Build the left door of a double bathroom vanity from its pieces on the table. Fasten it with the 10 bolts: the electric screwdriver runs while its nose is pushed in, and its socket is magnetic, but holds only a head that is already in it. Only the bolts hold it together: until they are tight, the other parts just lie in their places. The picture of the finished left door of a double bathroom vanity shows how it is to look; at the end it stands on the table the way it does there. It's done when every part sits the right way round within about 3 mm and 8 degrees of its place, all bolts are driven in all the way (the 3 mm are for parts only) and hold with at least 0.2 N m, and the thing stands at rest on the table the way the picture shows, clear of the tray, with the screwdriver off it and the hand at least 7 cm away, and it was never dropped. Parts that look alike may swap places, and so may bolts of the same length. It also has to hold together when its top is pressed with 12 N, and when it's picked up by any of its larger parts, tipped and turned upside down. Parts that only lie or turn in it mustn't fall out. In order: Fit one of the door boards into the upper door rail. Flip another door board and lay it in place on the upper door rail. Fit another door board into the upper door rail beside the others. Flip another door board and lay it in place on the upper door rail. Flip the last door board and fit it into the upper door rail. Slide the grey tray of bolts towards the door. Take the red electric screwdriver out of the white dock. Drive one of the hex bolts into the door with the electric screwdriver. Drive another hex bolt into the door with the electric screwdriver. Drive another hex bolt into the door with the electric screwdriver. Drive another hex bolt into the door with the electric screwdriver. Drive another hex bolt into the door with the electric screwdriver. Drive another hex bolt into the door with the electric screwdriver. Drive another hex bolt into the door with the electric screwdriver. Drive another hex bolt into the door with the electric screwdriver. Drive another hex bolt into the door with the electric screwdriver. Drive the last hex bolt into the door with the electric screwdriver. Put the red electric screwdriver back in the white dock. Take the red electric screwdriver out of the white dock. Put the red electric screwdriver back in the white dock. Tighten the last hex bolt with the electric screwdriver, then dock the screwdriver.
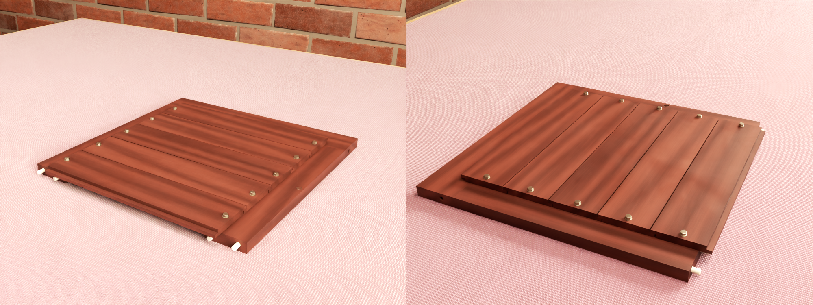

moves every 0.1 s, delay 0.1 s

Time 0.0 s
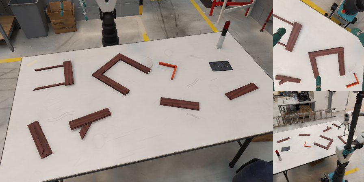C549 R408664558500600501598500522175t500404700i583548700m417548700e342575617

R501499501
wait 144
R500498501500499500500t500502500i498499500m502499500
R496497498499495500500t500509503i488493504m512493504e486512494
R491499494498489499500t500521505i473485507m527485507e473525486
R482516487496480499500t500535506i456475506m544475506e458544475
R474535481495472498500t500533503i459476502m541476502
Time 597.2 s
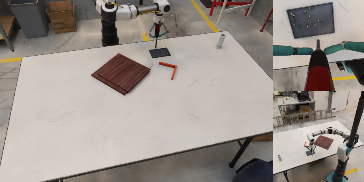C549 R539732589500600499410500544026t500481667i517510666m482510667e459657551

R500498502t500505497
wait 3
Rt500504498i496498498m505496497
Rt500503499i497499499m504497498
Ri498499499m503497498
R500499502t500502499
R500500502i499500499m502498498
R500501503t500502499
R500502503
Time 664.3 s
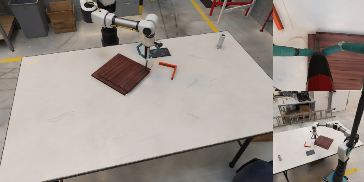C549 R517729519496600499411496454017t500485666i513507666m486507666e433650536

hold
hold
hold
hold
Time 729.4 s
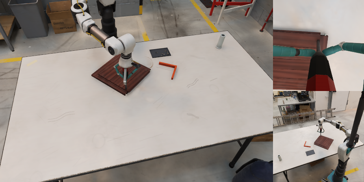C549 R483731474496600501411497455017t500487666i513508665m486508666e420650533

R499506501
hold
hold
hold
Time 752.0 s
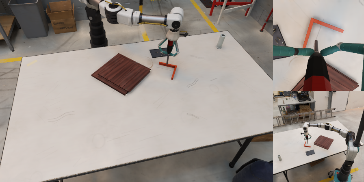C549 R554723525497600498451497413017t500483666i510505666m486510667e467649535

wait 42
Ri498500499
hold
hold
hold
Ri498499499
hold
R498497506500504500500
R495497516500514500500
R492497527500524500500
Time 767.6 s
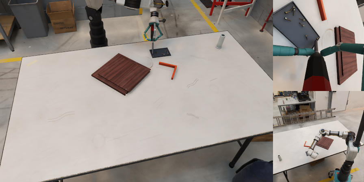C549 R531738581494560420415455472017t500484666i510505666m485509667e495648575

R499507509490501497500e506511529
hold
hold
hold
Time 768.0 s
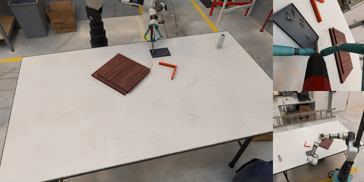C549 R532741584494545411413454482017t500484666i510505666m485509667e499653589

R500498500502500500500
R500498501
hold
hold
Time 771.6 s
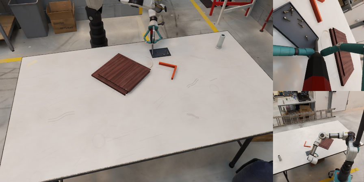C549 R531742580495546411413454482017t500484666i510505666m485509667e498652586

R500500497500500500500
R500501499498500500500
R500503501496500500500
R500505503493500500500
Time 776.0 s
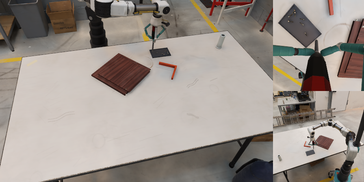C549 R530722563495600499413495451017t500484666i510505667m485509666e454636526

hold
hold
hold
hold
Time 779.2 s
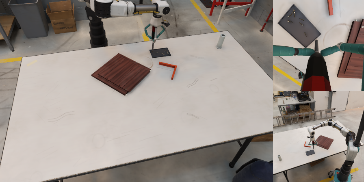C549 R530722563495600499413495451017t500484666i510506666m485509667e454636526

R479497482497500496500
R467497471495500493500
R459498463494500492500
R454499458493500491500
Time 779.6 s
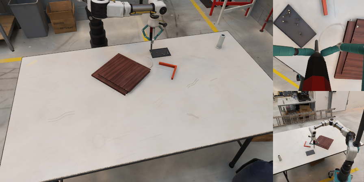C549 R525722558499600496413497451017t500484666i510506666m485509667e447636522

R452499456494500491500
R453499457494500492500
R456500460494500492500
R462499466494500493500
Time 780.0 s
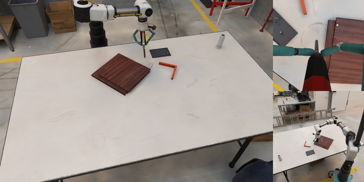C549 R509722542510599488413503451017t500484666i510506666m485509667e420638513

R469499473495500495500
R480498483497500497500
hold
hold
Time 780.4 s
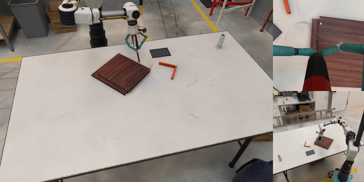C549 R501723533516597483413506451017t500484666i510506666m485509667e408639512

R499498501
hold
hold
hold
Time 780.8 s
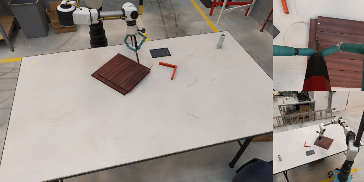C549 R500723532516597483413506451017t500484666i510506666m485509667e407640512

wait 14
Ri498498498
hold
hold
hold
Ri498499499
hold
hold
hold
hold
hold
hold
hold
hold
hold
hold
hold
hold
hold
R499497501m513484488
R499497498500500499500
R498497496
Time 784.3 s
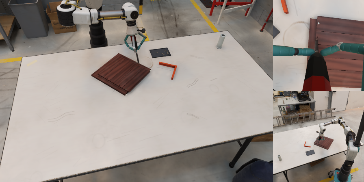C549 R500723532516597483413506451017t500484666i510505666m485509667e407640512

hold
hold
hold
hold
hold
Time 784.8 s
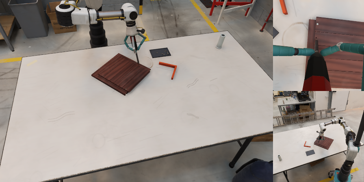C549 R500723531517597483413507451017t500484666i510505666m485509667e406640512

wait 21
R501499500i497500498
R506503498501500500500
R508507497
R507509498i498499499e505500500
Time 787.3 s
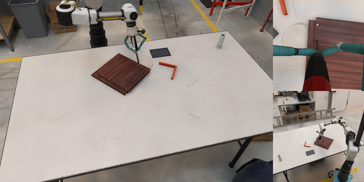C549 R501723530517597483413507451017t500484666i510506666m485509667e406640512

R503507499500501500500
hold
R499499501
hold
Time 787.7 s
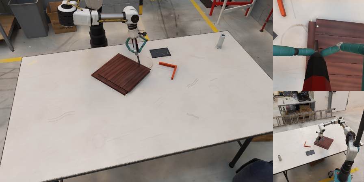C549 R502726529517597483413507452017t500484666i510506666m485509667e408640512

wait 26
R500498502
R500499502
R500500502
hold
hold
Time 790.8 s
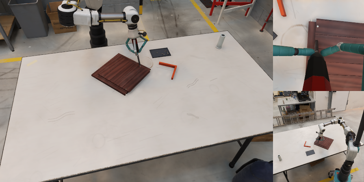C549 R502727530517597483413507452017t500484666i510506666m485509667e408640512

R499499502
R498499502
hold
R498499502
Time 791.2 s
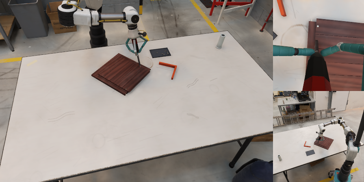C549 R502727530517597483413507452017t500484666i510506666m485509667e408640512

R498499502
R498498502
R498498502
R498498502
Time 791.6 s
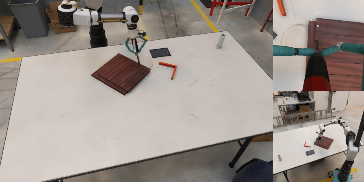C549 R502727530517597483413507452017t500484666i510506666m485509667e408640512

R498498502
R500498501501500502500
R503497499503500504500
R507497497505500506500
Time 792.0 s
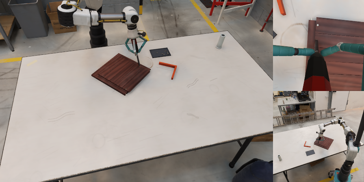C549 R501727530516597484413506452017t500484666i510506666m485509667e408640512

R508497495506500508500
R509497495506500508500i498498499
R508497495506500508500
R508497496506500508500
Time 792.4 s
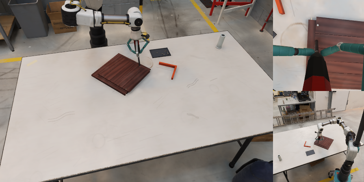C549 R503727529508599490412503452017t500484666i510506666m485509667e412640512

R508498496506500508500
R508499496505500508500
R507500496504500507500
R505500498503500505500
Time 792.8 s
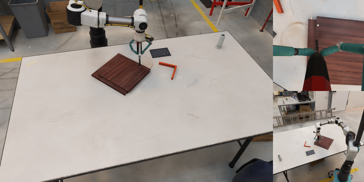C549 R506728527498600497412497452017t500484666i511505666m485509667e421640513

R502501500
R500501501
hold
R499499501
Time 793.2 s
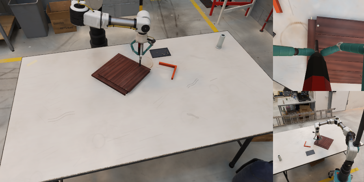C549 R506728527496600499412496452017t500484666i511505666m485509667e423640514

R499499501i497499498
hold
hold
Ri498499499
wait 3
Re495560500
hold
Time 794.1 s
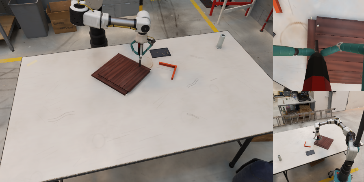C549 R506728527496600499412496452017t500484666i510506666m485509667e423641513

R499499501500500500500
R497499498i497498498
hold
hold
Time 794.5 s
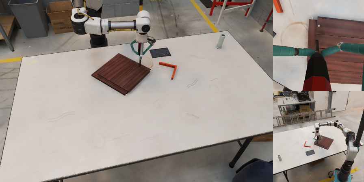C549 R506729527496600499413496452017t500484666i511506666m485509667e422654513

hold
hold
hold
hold
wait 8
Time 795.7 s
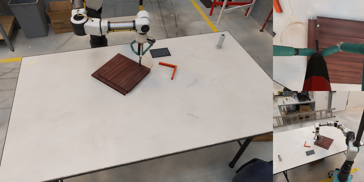C549 R506729527496600499412496452017t500484666i511506666m485509667e421655514

hold
hold
hold
Ri497499499
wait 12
R499501501
R499504501
R499505501
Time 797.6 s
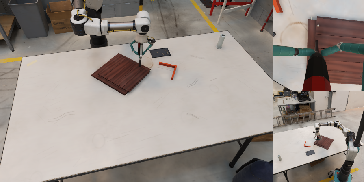C549 R506729527496600499412496452017t500484666i510506666m485509667e421655513

R499506501
R500505501
hold
R499504501
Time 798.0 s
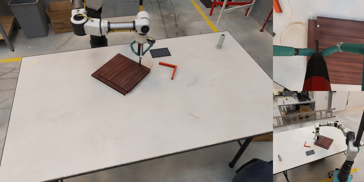C549 R506729527496600499412496452017t500484666i510506666m485509666e422655514

hold
hold
hold
hold
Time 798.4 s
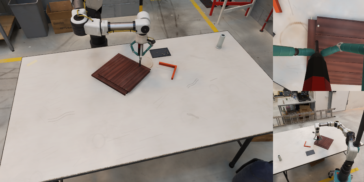C549 R506730527496600499412496452017t500484666i510506666m485509666e422656514

R499504501
hold
hold
hold
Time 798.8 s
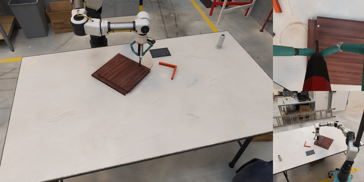C549 R506730527496600499412496452017t500484666i510506666m485509666e422656514

hold
hold
hold
hold
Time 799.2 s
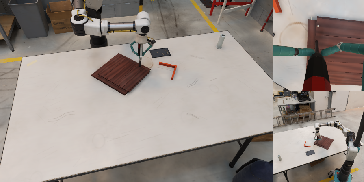C549 R506730527496600499412496452017t500484666i510506666m485509666e422656514

hold
R499503501
hold
R499504501
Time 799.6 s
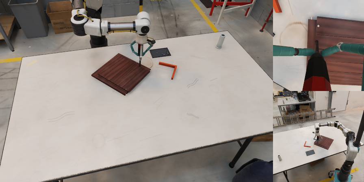C549 R506730527496600499412496452017t500484666i510506666m485509666e422656514

hold
hold
hold
hold
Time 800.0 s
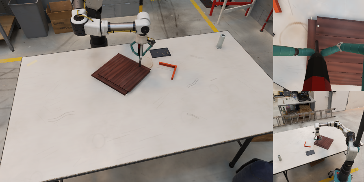C549 R506730527496600499412496452017t500484666i510506666m485509666e422656514

hold
hold
hold
hold
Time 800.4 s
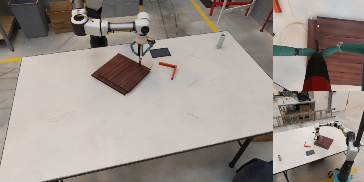C549 R506730527496600499412496452017t500484666i510506666m485509666e422656514

hold
hold
hold
R499503501
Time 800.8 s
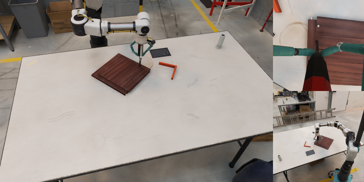C549 R506730527496600499412496452017t500484666i510506666m485509666e422656514

R499505501
R499506501
hold
hold
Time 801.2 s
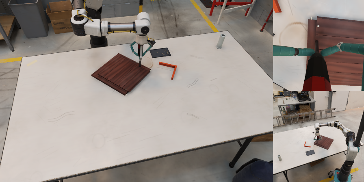C549 R506731527496600499412496452017t500484666i510506666m485509666e422656514

R499505501
hold
R499505501
hold
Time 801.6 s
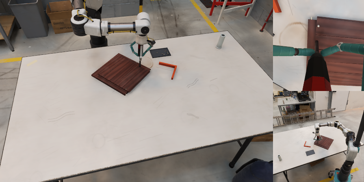C549 R506731527496600499412496452017t500484666i510506666m485509666e422656514

R499505501
Ri497499498
R499505501
hold
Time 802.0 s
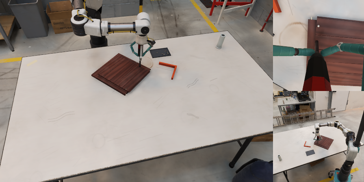C549 R506731527496600499412496452017t500484666i510506666m485509666e422656514

Rm509481489
hold
hold
hold
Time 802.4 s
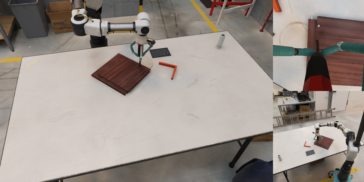C549 R506731527496600500413496452017t500484666i512506666m489511666e422656514

R499506500
Rm509481490
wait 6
Ri495500498
hold
hold
hold
hold
Ri495499497
hold
hold
hold
hold
hold
Rm508481490
hold
hold
hold
Ri494500497
hold
hold
hold
hold
hold
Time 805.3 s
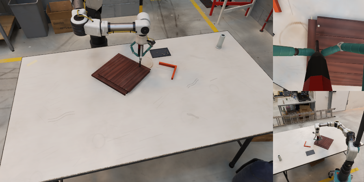C549 R506731527496600500412496452017t500484666i511506666m488511666e422656514

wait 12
R499503500
R499499501
R500496502498500502500
R502494504496500504500
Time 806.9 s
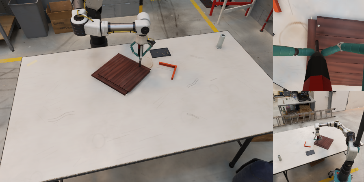C549 R506731527496600499412496452017t500484666i511507666m488511666e422656514

R506495508491500508500m509482490
R509497512487500511500
R512499515484500514500
R512500515483500515500i496499497
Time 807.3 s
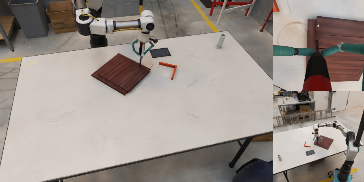C549 R508730528487599491413485452017t500484666i511507666m487510666e428656515

R512501515483500515500e554495523
R511501514484500514500i496498497e552490525
R509497512486500512500i496498498
R506492509490500509500e532486517
